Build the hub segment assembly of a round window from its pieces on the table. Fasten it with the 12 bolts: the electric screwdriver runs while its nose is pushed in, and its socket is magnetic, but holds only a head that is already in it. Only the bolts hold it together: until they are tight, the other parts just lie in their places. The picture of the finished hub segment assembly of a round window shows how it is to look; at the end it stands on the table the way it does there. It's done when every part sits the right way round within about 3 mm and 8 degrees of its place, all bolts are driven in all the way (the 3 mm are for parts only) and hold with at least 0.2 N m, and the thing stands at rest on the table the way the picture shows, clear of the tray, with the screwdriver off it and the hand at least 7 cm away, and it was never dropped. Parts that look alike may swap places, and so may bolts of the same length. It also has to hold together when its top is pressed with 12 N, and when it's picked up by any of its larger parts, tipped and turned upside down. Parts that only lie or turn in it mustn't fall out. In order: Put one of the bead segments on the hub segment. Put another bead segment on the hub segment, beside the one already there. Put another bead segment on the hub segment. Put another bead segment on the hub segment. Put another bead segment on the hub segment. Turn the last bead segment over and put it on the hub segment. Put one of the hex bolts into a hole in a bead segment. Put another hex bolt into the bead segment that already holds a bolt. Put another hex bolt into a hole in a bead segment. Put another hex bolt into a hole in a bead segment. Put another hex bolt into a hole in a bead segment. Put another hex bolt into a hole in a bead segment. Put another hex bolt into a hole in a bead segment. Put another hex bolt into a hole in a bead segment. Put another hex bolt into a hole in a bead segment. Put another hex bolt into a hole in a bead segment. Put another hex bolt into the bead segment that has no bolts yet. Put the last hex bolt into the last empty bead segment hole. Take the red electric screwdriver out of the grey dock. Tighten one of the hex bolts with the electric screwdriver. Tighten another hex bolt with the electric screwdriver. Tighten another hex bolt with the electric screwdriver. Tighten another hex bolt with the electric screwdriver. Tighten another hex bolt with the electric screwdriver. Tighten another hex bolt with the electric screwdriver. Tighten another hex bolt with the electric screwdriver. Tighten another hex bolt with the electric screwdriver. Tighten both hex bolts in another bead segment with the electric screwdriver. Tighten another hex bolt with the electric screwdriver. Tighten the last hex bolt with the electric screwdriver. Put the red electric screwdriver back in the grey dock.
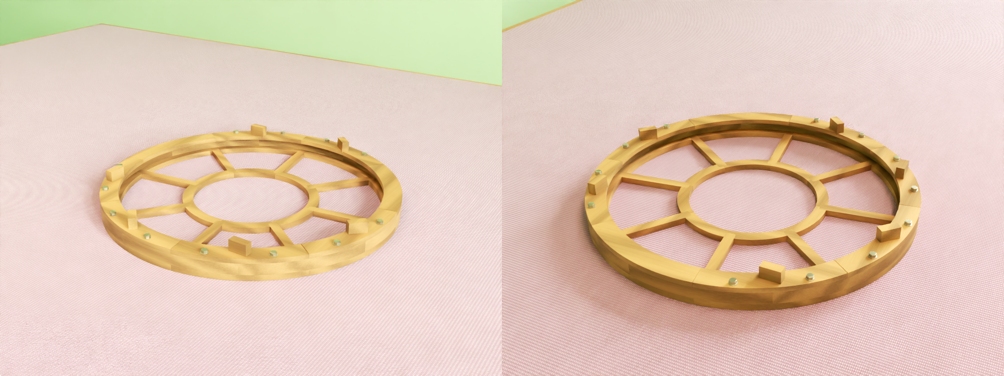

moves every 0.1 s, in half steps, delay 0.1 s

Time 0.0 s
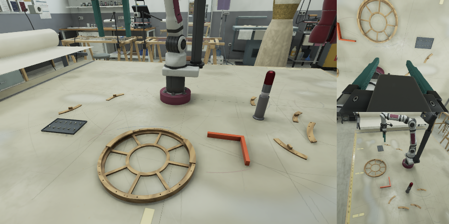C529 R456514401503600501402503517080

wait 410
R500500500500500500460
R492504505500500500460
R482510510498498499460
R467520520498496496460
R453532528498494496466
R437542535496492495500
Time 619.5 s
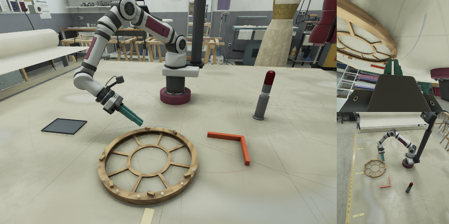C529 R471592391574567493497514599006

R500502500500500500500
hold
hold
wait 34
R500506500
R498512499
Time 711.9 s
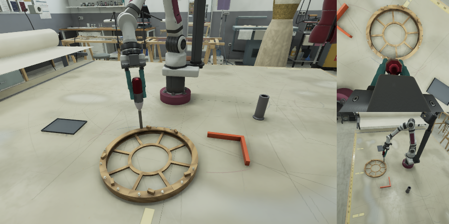C529 R472564392513594468406501465032

hold
R500510500
hold
hold
hold
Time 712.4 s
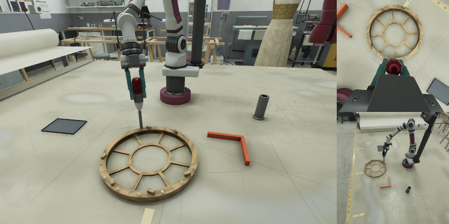C529 R472564392513594468406501465032

hold
hold
hold
hold
hold
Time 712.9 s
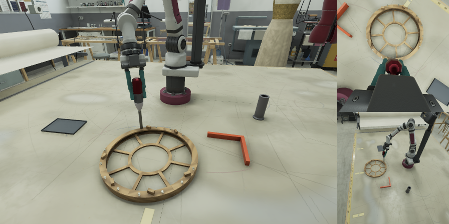C529 R472564392513594468407501464032

hold
hold
hold
hold
hold
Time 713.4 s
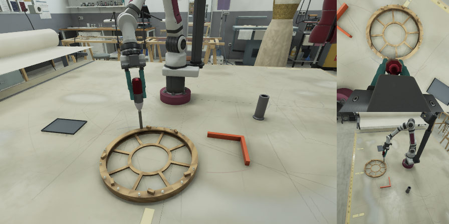C529 R472564392513594468406501465032

hold
hold
R500504500
R500498500
R497492498502500497500
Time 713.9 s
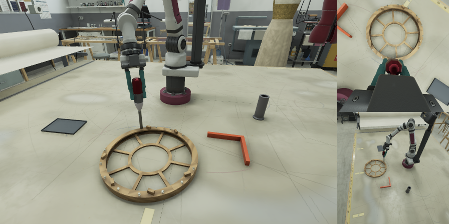C529 R472564392513594468406501465032

R487494495504500489500
R478500494506500482500
R475502492505500480500
R473504491505500480500
R472504488505502480500
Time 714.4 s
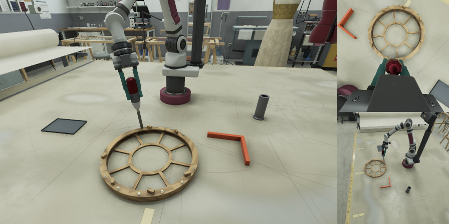C529 R468563391525593473408515465032

R472504488505502480500
R472506488504502481500
R471508490502502480500
R471508490503502479500
R476506490503502483500
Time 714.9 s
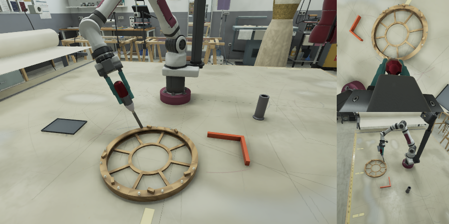C529 R461564388544588480413536466032

R484496492
R491486495
R498480496
R497476486501504505500
R486466466501512514500
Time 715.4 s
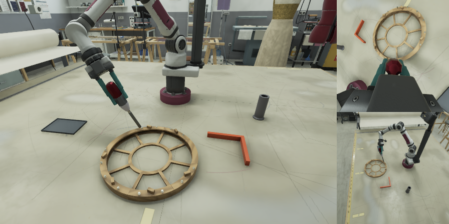C529 R457563387550585480415542468032

R476458443497520524500
R463458425496526535500
R459466413494532541500
R461482414491532539500
R470496426489528533500
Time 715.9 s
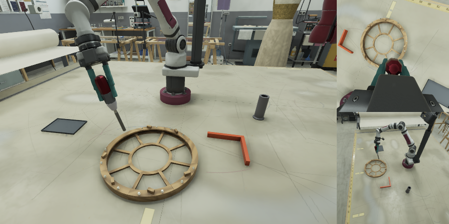C529 R450554370520594472402517487032

R479504450493520524500
R487504471494512515500
hold
R499500497
hold
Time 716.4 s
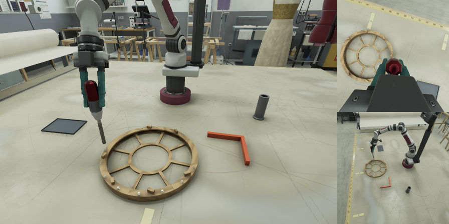C529 R446555360502594465400502498032

hold
hold
hold
hold
hold
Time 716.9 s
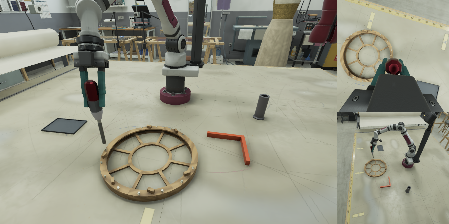C529 R446555360502594465400502498032

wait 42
R500502500
R502514501502500501500
R502522501
R502522501
R500518500
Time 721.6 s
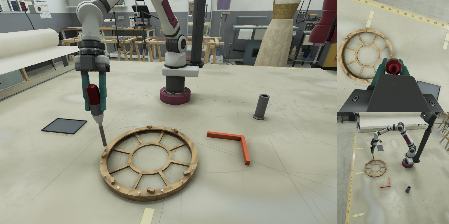C529 R446559360502594466400501498032

R500514500
R500508500
R498506499
R498508499
R498512499
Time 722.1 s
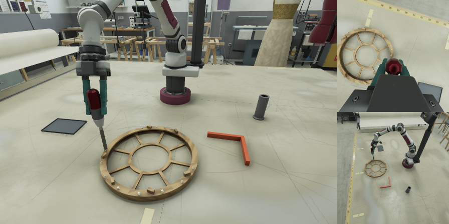C529 R446561360502594466400501498032

R500516500
R500514500
R500512500
hold
hold
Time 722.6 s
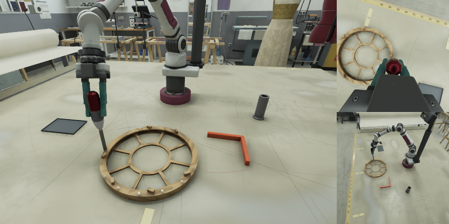C529 R446563360502594466400501498032

hold
R500510500
hold
R500510500
R500512500
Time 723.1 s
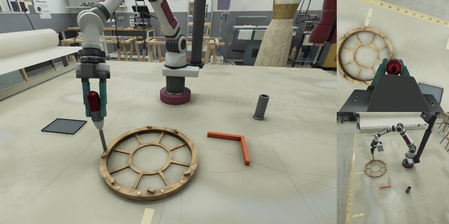C529 R445563360502594466400502498032

hold
R500512500
hold
R500512500
hold
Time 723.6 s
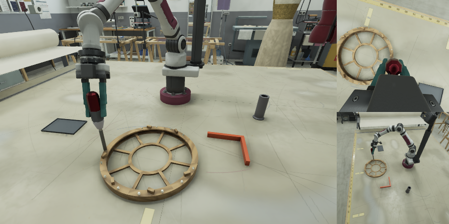C529 R445563360502594466400502498032

R502512501
hold
R500512500
hold
hold
